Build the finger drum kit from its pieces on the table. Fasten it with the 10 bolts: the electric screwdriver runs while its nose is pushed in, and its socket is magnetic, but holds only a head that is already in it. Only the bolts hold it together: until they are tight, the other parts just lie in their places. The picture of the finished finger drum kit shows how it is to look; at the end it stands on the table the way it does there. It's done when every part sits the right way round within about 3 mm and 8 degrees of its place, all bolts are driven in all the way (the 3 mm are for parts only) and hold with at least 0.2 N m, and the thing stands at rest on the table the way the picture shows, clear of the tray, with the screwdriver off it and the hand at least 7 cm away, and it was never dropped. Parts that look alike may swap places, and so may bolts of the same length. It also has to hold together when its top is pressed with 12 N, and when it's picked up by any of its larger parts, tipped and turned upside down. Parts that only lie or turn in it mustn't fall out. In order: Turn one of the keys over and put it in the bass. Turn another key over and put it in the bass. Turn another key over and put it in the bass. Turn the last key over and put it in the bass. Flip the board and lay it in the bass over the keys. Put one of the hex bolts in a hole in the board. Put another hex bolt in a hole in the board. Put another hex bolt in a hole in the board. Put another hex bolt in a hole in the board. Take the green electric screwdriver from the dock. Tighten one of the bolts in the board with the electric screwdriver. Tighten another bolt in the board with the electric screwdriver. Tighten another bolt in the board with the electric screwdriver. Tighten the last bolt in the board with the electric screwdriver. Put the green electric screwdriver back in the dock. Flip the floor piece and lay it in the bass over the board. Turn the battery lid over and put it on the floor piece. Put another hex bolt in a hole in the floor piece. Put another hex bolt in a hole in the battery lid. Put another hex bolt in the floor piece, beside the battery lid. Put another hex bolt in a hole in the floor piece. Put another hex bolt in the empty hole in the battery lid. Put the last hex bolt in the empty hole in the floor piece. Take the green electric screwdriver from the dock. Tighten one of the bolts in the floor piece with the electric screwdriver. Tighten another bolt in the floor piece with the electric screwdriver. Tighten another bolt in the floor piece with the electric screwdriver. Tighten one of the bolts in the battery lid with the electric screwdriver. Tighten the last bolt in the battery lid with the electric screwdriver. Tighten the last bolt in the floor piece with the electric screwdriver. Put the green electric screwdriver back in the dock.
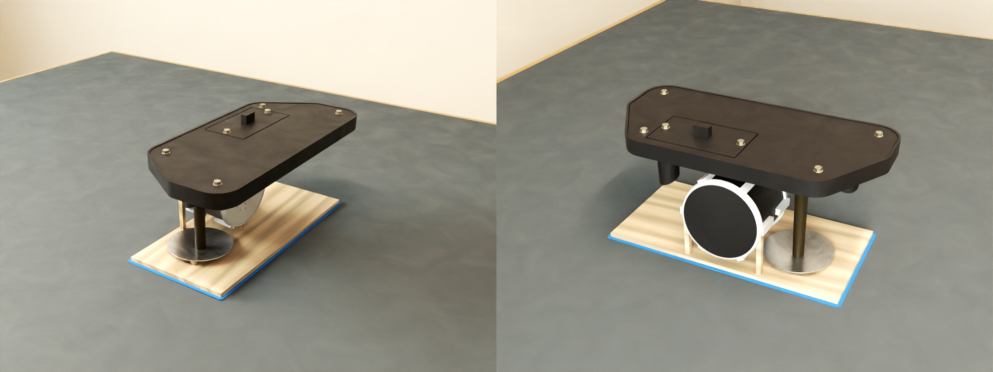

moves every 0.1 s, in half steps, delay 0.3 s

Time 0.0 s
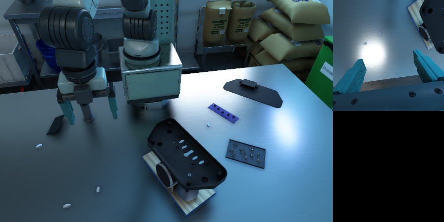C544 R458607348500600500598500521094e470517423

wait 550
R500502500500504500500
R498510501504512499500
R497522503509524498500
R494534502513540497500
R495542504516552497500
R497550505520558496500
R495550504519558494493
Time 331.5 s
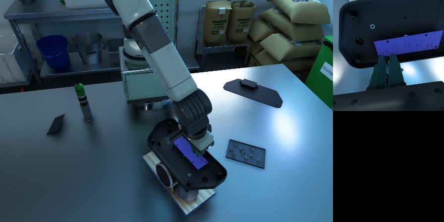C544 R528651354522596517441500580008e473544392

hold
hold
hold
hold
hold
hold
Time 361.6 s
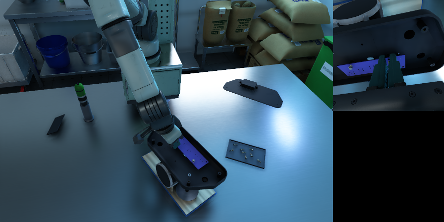C544 R512659369529593521441500581008e463540397

hold
R500502500
R500504500
R500506500
R500504500
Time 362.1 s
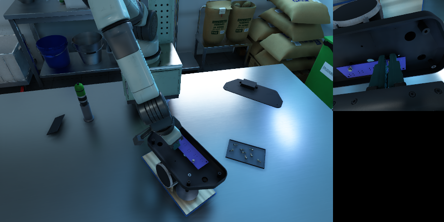C544 R512660369529593521441500581008e463541396

R500504500
hold
R500504500
R499504498
hold
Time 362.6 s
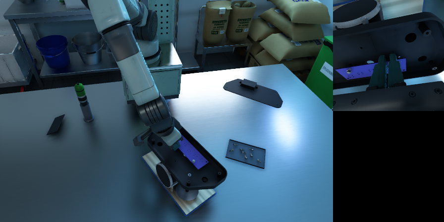C544 R512661369529593521441500581008e463542395

R499502498
R500504500
R500504500
hold
hold
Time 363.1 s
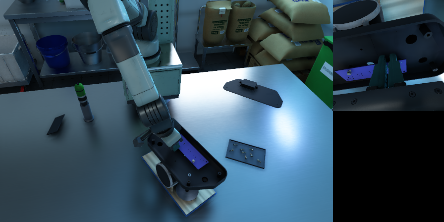C544 R512662369529593521441500581008e463542395

R500500500
hold
hold
hold
hold
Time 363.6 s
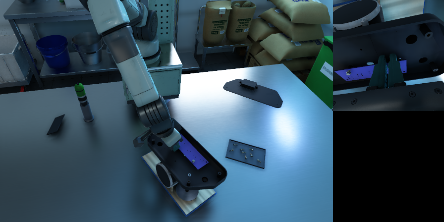C544 R512662369529593521442500581008e463543395

hold
hold
hold
hold
hold
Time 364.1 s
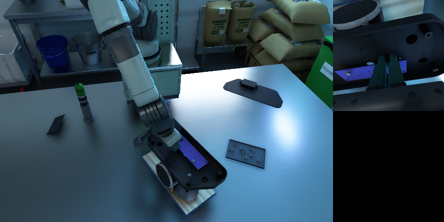C544 R512662369529593521441500581008e463543395

hold
hold
hold
hold
hold
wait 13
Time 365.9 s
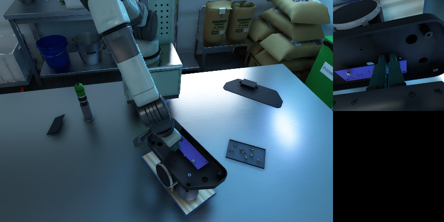C544 R512662369529593521441500581008e463543395

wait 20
R499500498500500500514
R499500498500500500505
hold
hold
hold
hold
R501492502
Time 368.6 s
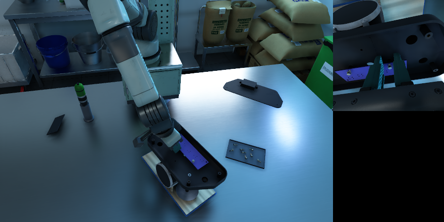C544 R512662369529593521441500581019e463543395

R500474503
R514464507494502508500
R546470514484504524504
R575478520477508538500
R586486524472510545500e666458553
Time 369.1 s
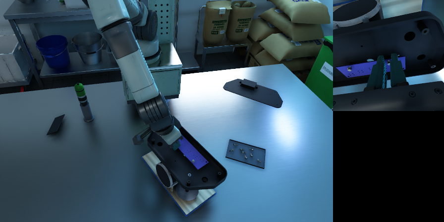C544 R512658369528594520442500581013e463541396

R586488524472510545500e652478555
R579490525474510543500
R578490523474510543500
R580494524475510545500e635532554
R590502529475510548500
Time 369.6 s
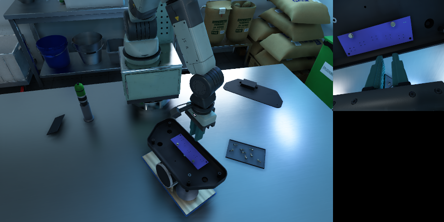C544 R532654375494600498449499586017e497529408

R586518530475510548500
R577532529476510546500
R572548526479510544500
R568560524484508540500
R562568521486506536500
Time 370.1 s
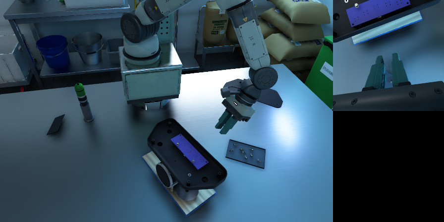C544 R554655382453585478457499590017e534540422

R558568519486506533500
R550562518488506529500
R544556515489504525500
R536546511493504519500
R528536511495504515500
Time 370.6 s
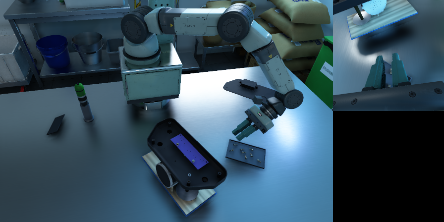C544 R570669387427562472464499593017e559578430

R515522505496502508500
hold
hold
hold
hold
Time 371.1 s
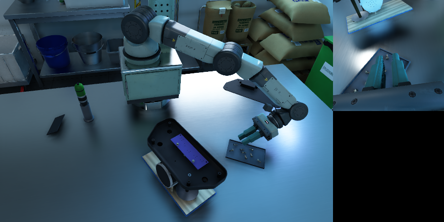C544 R579680391417547471467500595017e561614435

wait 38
R496502498
R485508492500502500500
R474514485500504500500
R463520481501504502500
R463522481500504500500
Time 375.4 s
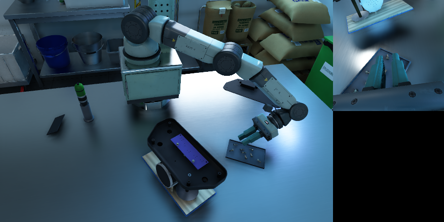C544 R578680390417547471467500595017e561614435

R477520488
R489518493
R495516497
R496512498
R498506501
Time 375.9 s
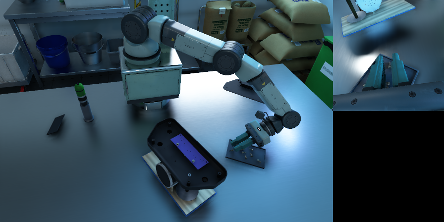C544 R571685386416547474470500596017e560611431

hold
hold
hold
hold
hold
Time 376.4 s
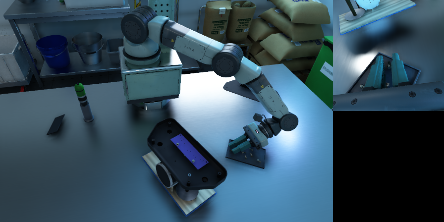C544 R570688386416547474470500596017e560613431

hold
hold
hold
hold
hold
R502500499
R502500499500500500483
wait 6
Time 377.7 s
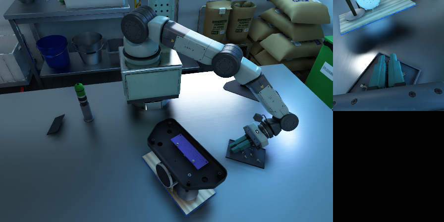C544 R570688386416547474470500596008e560613431

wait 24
R500496500
R500484500
R499468498502502499500
R484446500502510490500
R467432504502520480500
R460424508502526472500
R455418506503530469500
R454418505503530469500
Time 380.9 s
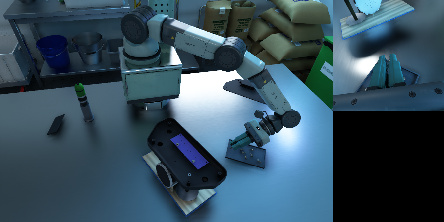C544 R568681386416550476473500596008e560602429

R451418505503532466500
R447426506500536463500
R443438504498538460500
R442458502493540458500
R441474498492540457500
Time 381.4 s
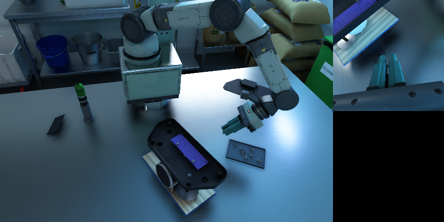C544 R556660387430572497499503600008e548561421

R442492497489538459500
R440502494485540460500
R440506491480540462500
R441506490477538464500
R441506490475540464500
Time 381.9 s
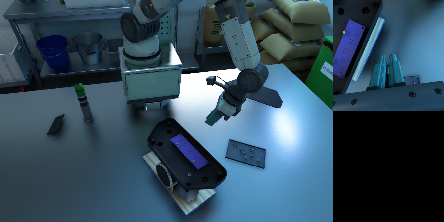C544 R541650388465593511536502593008e523534419

R441508490474540467500
R443508491474536470500
R451508492475532474500
R465512493483522483500
R480514496491512489500
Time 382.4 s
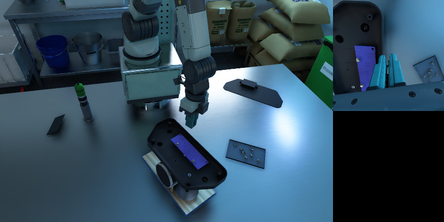C544 R524652385501600496569502572008e503522421

hold
hold
R500500500
hold
hold
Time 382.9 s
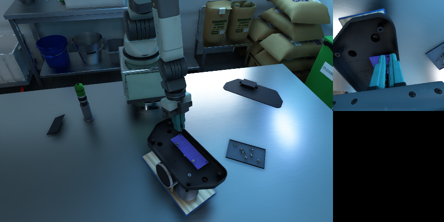C544 R516655384514597482581500559008e493521418

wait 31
R500502500
R499506498
R499508498
R499510498
R499510498
R499510498499502498500
R499508498
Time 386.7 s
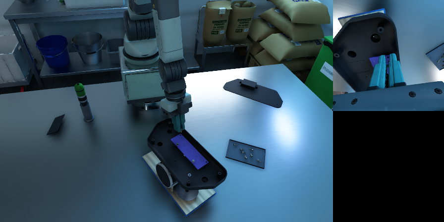C544 R516656384514597482581500559008e493522417

R499506498
R502504499
R500504500
hold
R500502500
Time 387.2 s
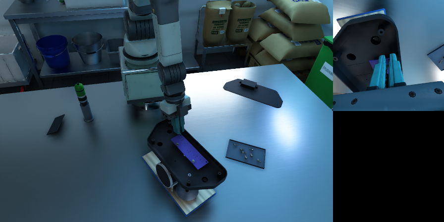C544 R516658383514597481581499558008e493524414

R500504500
R500504500
R500504500
R500504500
R502504499
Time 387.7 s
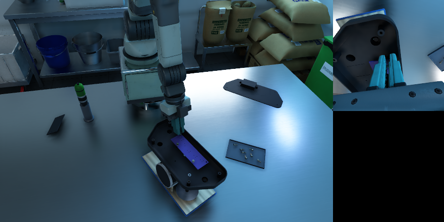C544 R516659383514597481581499558008e494524414

R502504499
R500504500
R498504501
R500506503
R500506500
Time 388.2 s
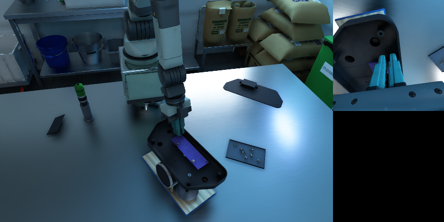C544 R516661383514597481581499558008e494525413

R500504500
R500500500
hold
hold
hold
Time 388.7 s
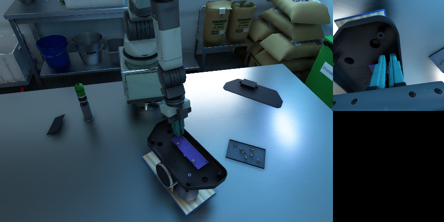C544 R516662383514597481581499558008e495526412

hold
hold
hold
hold
hold
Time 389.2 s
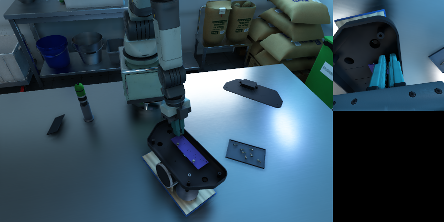C544 R516661383514597481581499558008e495526412

hold
hold
hold
hold
hold
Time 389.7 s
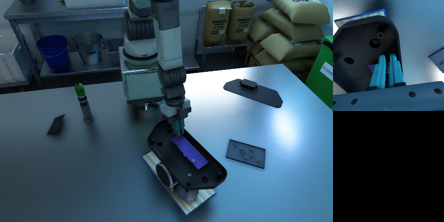C544 R516661383514597481581499558008e495526412

hold
hold
hold
hold
hold
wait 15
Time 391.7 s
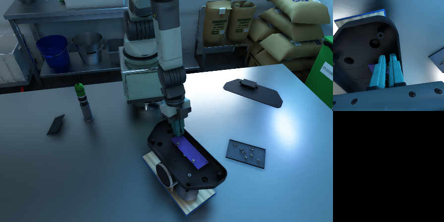C544 R516661383514597481581499558008e495526412

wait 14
R500500500500500500514
R500500500500500500505
hold
hold
hold
R500490500
R500474500
R499450498
R499426498500500500506
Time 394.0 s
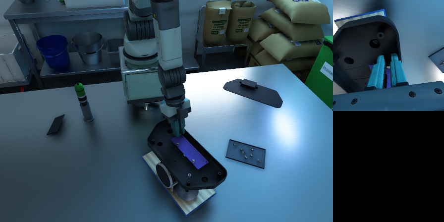C544 R516661383514597481581499558013e495526412

R499414498
R500404500500500500504
R500408500
R501414502
R500430500
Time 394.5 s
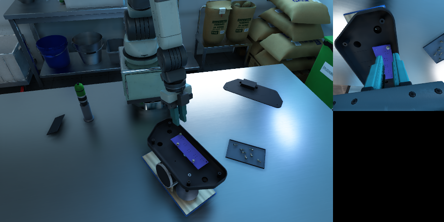C544 R516643383514597481581500558019e489516426

R500452500
R501474502
R502490499
hold
R500500500
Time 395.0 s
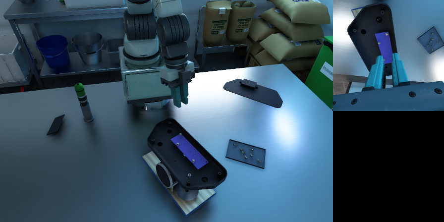C544 R516625383514597481581500558017e484508444

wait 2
R500500500500498500500
R503502497498496501500
R509506492496490501500
R515510487493482501500
R520516483488474502500e516506481
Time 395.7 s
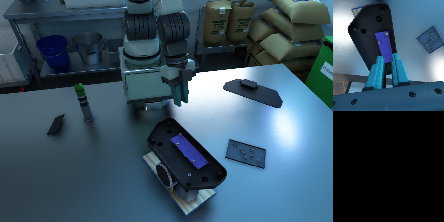C544 R516624383514597481581500559017e484508445

R527520480485466504500
R536522477481458506500
R540526474478452508500e528514468
R546530471475446511500
R552532472471440512500
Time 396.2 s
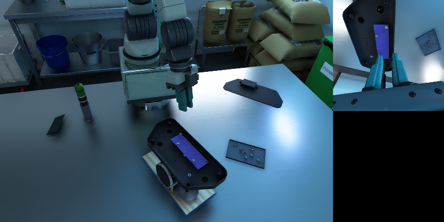C544 R520627380516596476568507573017e486509441

R556534473468436514500
R560536475466432518500e562528471
R563536475461428522500e565532474
R563534478455428525500e567534477
R568534484452424527500
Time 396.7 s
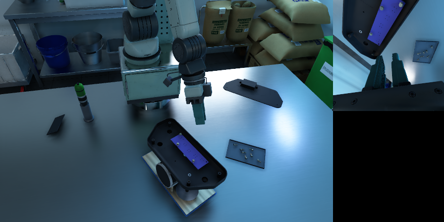C544 R533636372523590464521532592017e496514432

R569530491451426531500e577540492
R570528496449426533500
R568524500448428534500e578544505
R569520507445430534500
R567516511446434533500e571544519
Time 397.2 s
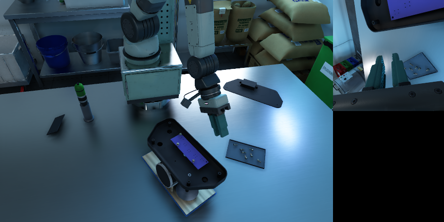C544 R551645367533579448451561562017e515524426

R567512517445436534500
R559508520445442531500e562544526
R558506525448446528500
R550504525453452525500e547538528
R546502526457458521500
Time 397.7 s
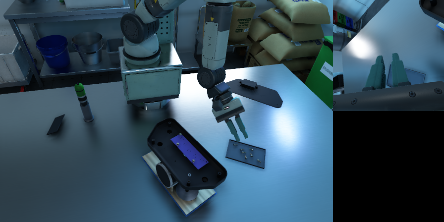C544 R570650369547563438415551486017e536536431

R539500524460464518500e536530527
R532498522468470514500
R524498519475478511500
R517500514482486507500
R509500508490492503500
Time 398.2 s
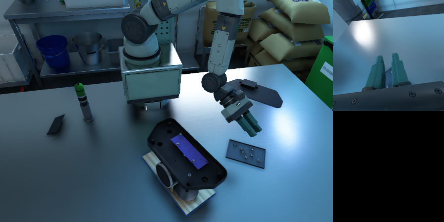C544 R583651376562548438425515436017e548546439

hold
hold
hold
R500500500
hold
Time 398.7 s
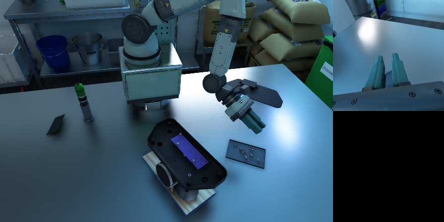C544 R587651379567543440433500426017e552549443

hold
R500514500
R500532500e526538509
R500558500e548574525
R500584503
R498594501
R499592498
R500576500
R500552500
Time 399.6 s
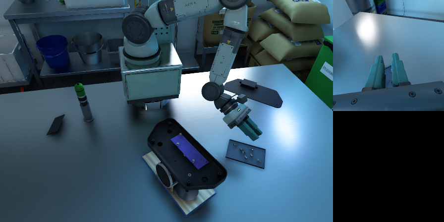C544 R587663379567543440433500425017e560563445

R500530500
R500510500
hold
hold
hold
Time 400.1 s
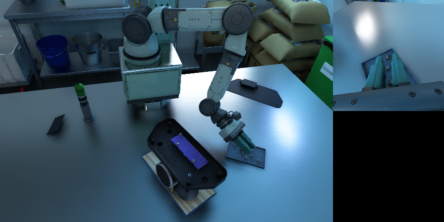C544 R587680379567543440433500426017e564581443

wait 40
R509504495
R521510488
R530516480e505522506
R537520476e510534518
R534522482
R520518486
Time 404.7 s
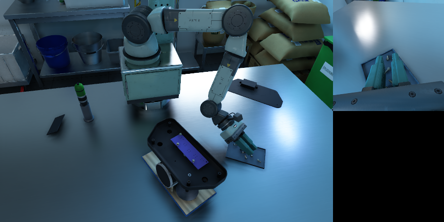C544 R589682378567543440433500426017e564582442

R508516494
R503514497
R502512499
hold
hold
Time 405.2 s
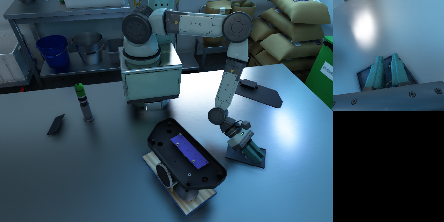C544 R596687373567543440433500426017e566589444

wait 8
R498504501
R497500503
R497498503501500502483
hold
hold
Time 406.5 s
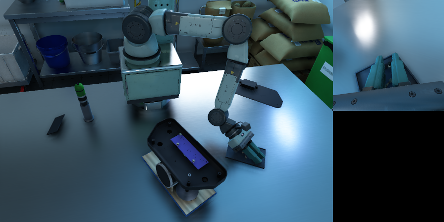C544 R596688373568542439433500426017e566590444

hold
hold
hold
hold
hold
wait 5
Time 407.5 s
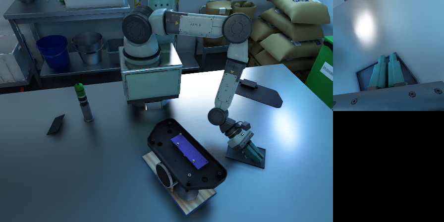C544 R596687373567543440433500426008e566589444

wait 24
R500496500
R500482500
R500464500
R500440500
R499424498
R500424500
R502430499
R500448500
